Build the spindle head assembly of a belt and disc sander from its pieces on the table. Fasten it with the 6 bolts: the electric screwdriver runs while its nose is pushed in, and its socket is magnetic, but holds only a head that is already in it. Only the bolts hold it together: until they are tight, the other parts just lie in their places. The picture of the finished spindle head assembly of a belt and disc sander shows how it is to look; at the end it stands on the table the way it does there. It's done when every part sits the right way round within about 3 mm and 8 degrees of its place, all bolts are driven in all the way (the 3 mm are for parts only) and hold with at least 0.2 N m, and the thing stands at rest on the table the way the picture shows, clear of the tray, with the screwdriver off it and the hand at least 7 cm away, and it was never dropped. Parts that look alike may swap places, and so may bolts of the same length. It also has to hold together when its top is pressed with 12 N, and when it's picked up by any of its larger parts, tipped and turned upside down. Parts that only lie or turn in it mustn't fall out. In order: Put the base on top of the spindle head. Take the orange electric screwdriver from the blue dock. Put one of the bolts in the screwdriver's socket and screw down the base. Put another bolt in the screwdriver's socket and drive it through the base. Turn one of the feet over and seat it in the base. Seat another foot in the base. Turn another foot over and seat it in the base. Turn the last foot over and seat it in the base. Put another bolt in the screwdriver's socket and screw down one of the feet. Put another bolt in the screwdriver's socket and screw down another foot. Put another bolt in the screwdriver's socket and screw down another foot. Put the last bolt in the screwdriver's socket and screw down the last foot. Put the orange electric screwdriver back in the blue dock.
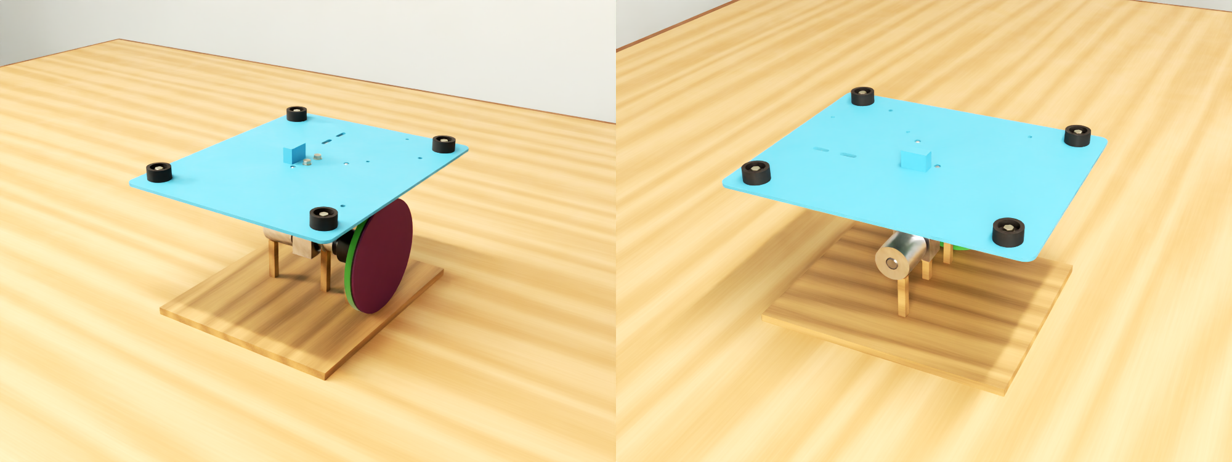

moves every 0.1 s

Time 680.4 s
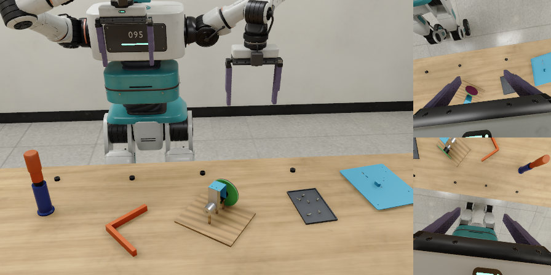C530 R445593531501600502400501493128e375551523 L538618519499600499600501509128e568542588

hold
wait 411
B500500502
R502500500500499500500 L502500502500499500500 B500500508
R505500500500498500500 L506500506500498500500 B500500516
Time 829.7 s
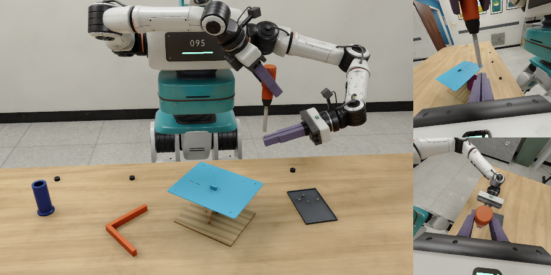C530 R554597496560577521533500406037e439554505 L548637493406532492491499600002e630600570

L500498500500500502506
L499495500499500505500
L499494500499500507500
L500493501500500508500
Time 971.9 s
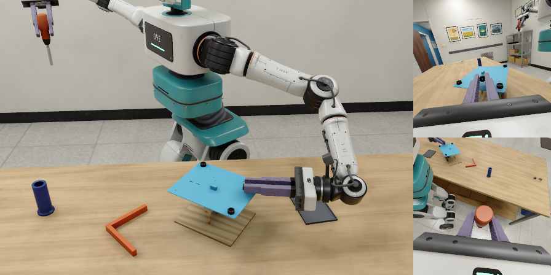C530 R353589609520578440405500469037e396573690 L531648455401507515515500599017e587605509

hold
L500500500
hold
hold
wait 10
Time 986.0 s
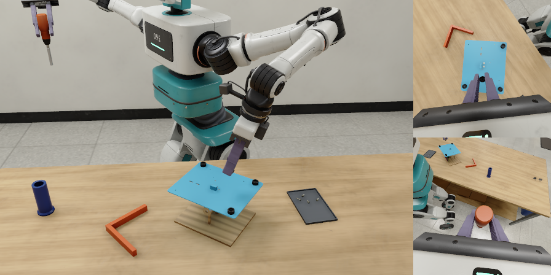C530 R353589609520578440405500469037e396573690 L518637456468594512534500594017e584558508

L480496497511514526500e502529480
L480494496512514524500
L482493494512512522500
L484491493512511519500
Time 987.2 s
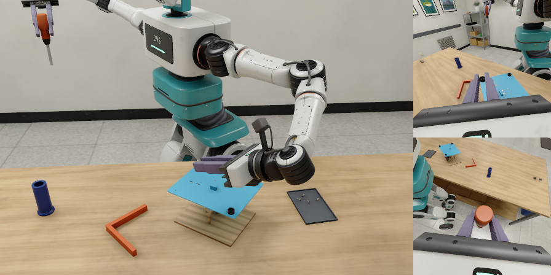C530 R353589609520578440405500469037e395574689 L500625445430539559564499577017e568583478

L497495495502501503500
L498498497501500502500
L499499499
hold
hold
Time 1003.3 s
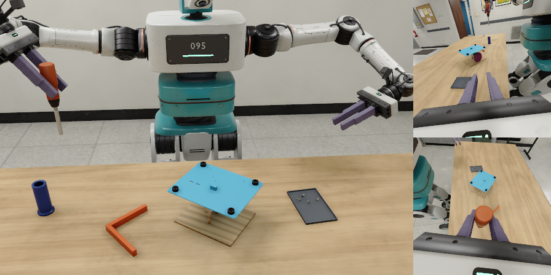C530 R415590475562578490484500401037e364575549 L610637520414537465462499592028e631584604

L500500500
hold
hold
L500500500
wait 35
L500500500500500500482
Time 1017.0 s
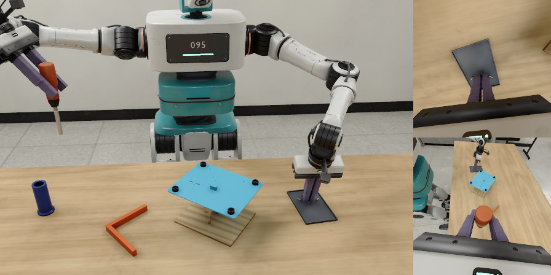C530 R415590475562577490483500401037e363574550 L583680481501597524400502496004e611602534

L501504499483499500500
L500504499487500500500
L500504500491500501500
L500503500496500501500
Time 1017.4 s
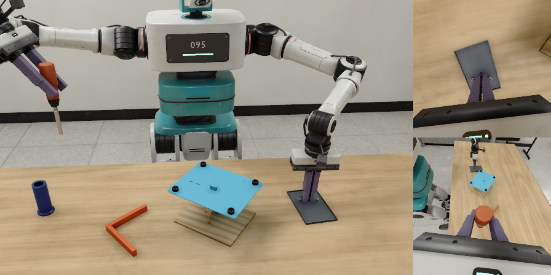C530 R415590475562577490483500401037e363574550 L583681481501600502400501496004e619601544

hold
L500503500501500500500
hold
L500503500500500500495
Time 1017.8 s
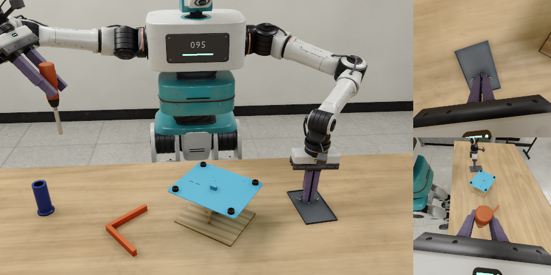C530 R415590475562577490483500401037e363574550 L583681481501600501400501496004e620601545

hold
hold
hold
hold
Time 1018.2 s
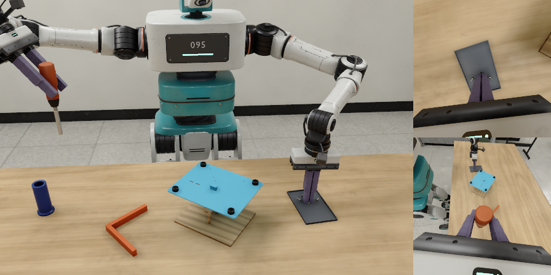C530 R415590475562577490483500401037e363574550 L583681481501600501400501496002e620601545

hold
hold
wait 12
R502499500 L501501501
R510499502500499500500 L501496501
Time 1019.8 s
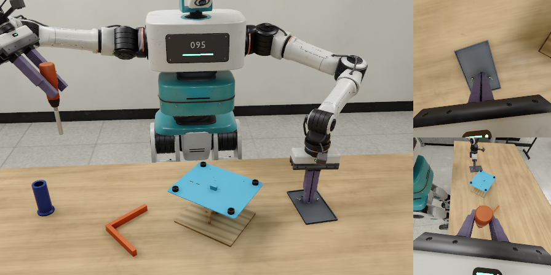C530 R415590475562577490483500401037e363574550 L583681481501600501400501496002e620601545

R519500503500498500500 L500488501501501501500
R527501504500497501500 L498479502500505503500
R534501505500496500500 L494475504499510508500
R543501506500495500500 L489475506497519516500
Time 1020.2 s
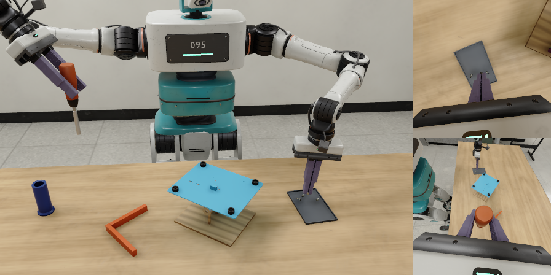C530 R426590477562578492488500401037e364574548 L582673482495600500400495504002e622599547

R550501506500494500500 L484476508494527522500
R552501507500494501500 L482476511490530525500
R552501508500494500500 L482476512487530526500
R551500509500494500500 L482475513484529526500
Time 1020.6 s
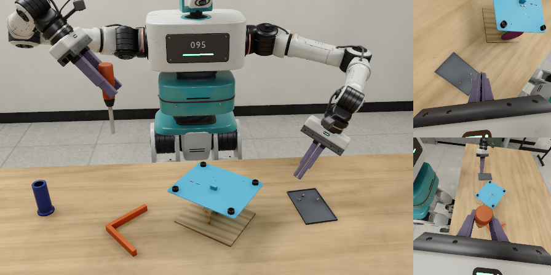C530 R452591481562579499498500400037e368570541 L573661486454589496424463553002e628598560

R551501509500494500500e515486482 L482475512481527525500
R551501508500494500500 L484474511478525525500e507499522
R552500508500494499500 L485473511476524525500
R553500507500494499500 L485471509473521524500
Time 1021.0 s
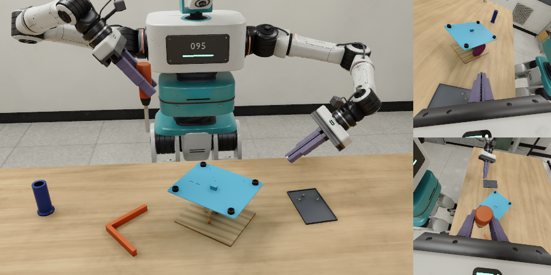C530 R476592485561579505508500400037e376564532 L566649491423563492465468588002e631598570

R553501506500494500500 L484472510472518524500
R552501507500495500500 L484474509472515523500
R551501508500495499500e531486478 L481479507475511519500
R551501507500494499500 L474485504486506511500
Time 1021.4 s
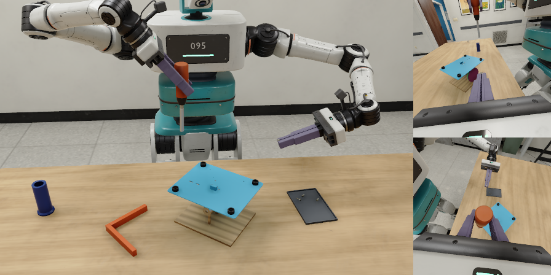C530 R496593489561579510516501401037e390558521 L559639494407535490488496599002e631601574

R551501505499494499500 L471491502
R551502506499494499500 L477495500
R550501507500495499500 L485497499
R552501506500495499500 L493499499
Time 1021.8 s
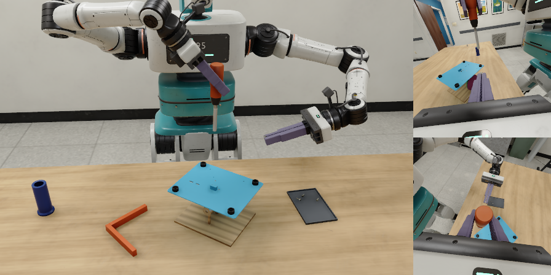C530 R522594492560578517526501403037e408554511 L548636494406532491490499599002e631602572

R553501506500494499500 L498499500
R551502506500494499500
R547502506499495498500
R541502505 L500500500499500500500
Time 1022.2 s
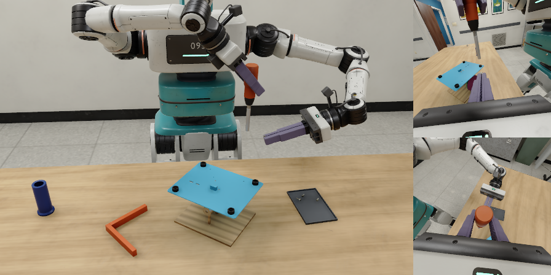C530 R544596496559578522534501406037e429554506 L548636494406532491490499599002e631602572

R535502503500499499500
R525501502
R516501501
hold
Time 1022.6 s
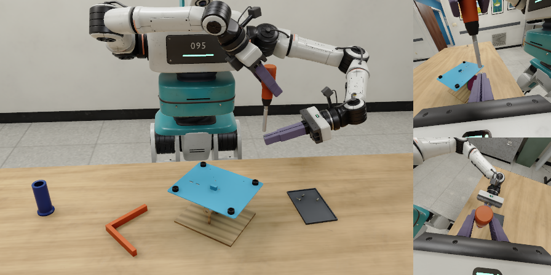C530 R554597497559577522535501406037e440555505 L548636494406532490490500599002e631602572

R501499500
hold
hold
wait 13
L500499500500500501506
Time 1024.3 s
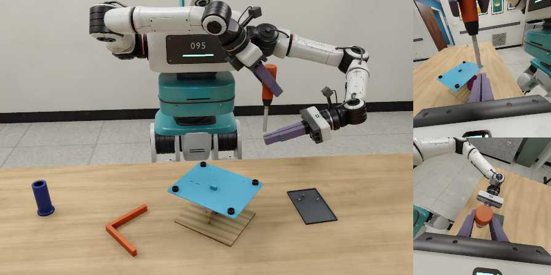C530 R554596497559577522535501406037e440555505 L548636494406532490490500599002e631602572

L499496500500500504500
L498494499500500507500
L498493499499500508500
L499493500499500507500
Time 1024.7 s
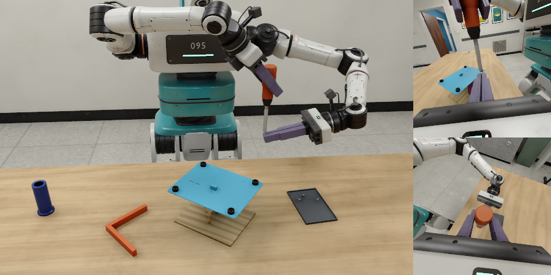C530 R554596497559577522535501406037e440555505 L548634493403523490490499599002e630603572

L500494500
L500495499500500501500
L500496499500500501500
L500496500500500503500
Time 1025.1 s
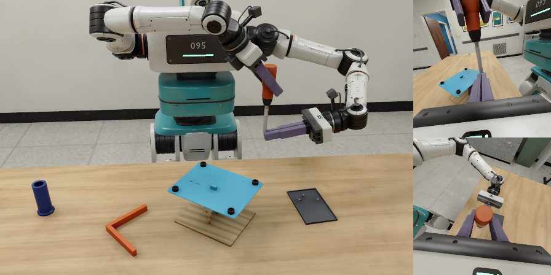C530 R554596497559577522535500406037e440555505 L548632493402519490490499599002e630604572

L500496501499500504500
L499496501499500505500
L498495501500500506500
L497494500499500506500
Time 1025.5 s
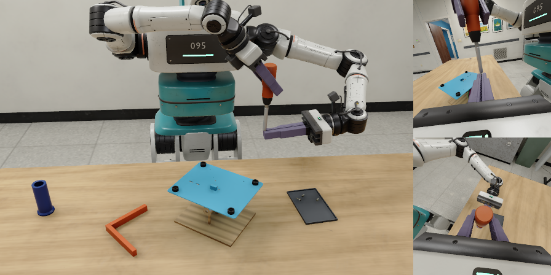C530 R554596497559577523535501406037e440555505 L547631493401512490489499599002e630605572

L497495499499500506500
L498496499499500506500
L498496499499500507500
L499497500500500506500
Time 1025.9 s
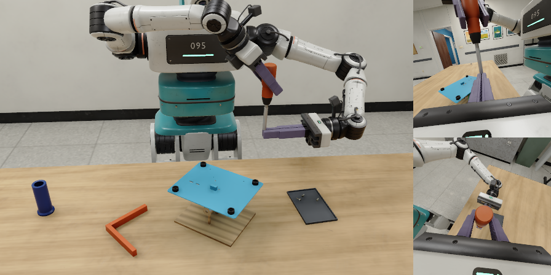C530 R554595496559578522535501406037e440554505 L547630493401504490490499599002e629608571

L499497500500500505500
L498498500499500504500
L498502500
L499504500
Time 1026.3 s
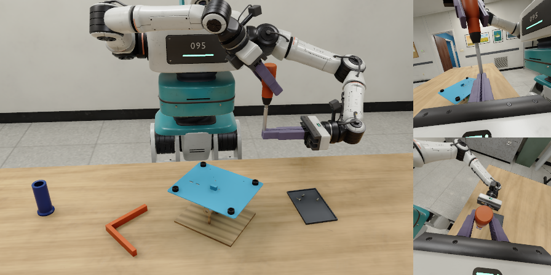C530 R554596497559578522535501406037e440554505 L546631493401500490490499599002e629609571

L500503500
hold
hold
hold
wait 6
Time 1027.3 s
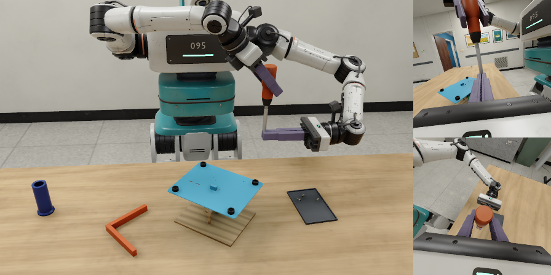C530 R554596497559578522535500406037e440555505 L546632493401500490490499599002e628610570

hold
hold
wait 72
L499500500500500501515
L499500500500500501509
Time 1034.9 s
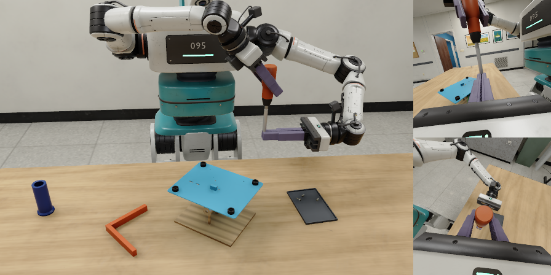C530 R554596497559578522535500406037e440555505 L546632493401500490490499599002e628610570

L500500500
hold
hold
hold
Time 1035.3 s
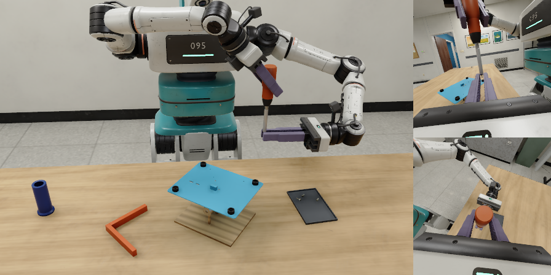C530 R554597497559577522535500406037e440555505 L546632493401499490490499599011e628610570

L500500500500500499497
L500500500500500499509
hold
L504501500
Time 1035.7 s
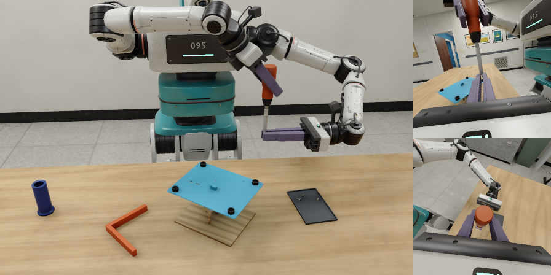C530 R554596497559577522535500406037e440555505 L546632493400500490490499600007e628610570

L509502501
R496499500 L519504501
R490498500 L530506501501500500500
R480499498500501500500 L532512500506501494500
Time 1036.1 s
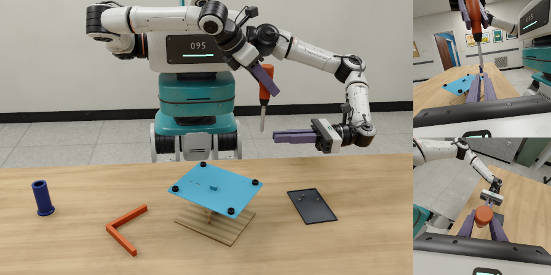C530 R552596497559577522535500406037e438555505 L555634493401500490490499599010e629609571

R468502496500503500500 L527519499512503484500
R458508495500506500500 L519523499518503476500
R453514494500507501500 L513524498522502471500e502482489
R453517493500508501500e454502511 L511524498523499468500
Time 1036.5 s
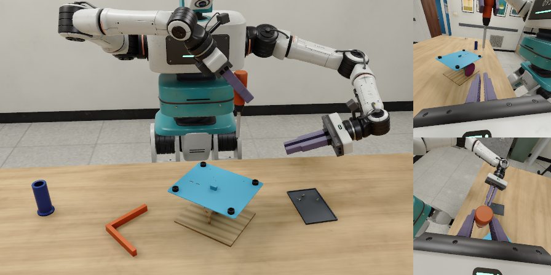C530 R532601494561578516525500403037e420555507 L565645492408540500488473595010e630604568

R455517490500509501500 L512525497522497466500
R457516491500509500500 L513525497521495466500
R459516493501508500500 L513525496519492465500
R468517495501506501500 L514524495516490464500
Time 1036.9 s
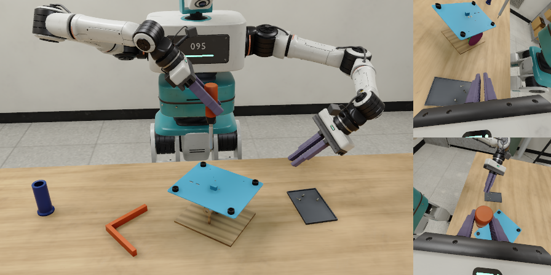C530 R516608490563577508513500401037e401558513 L570654491435575510464458583010e628599560

R480518497500504501500 L516522496514489464500
R491517498 L517521497512487464500
R497514500 L517520497510486464500
R500508501 L515517497507487466500
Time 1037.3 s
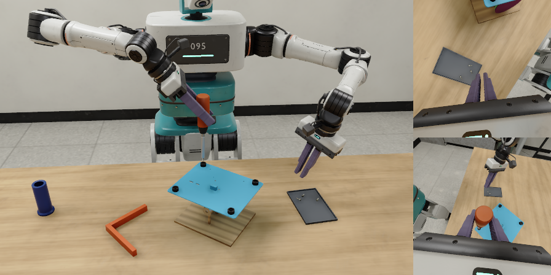C530 R510615489563578506510500400037e396561515 L577663490480596519430473566010e622596547

L513514496504488470500
R500499500 L510510497501491477500
L508506498500495484500
L504503499500497492500
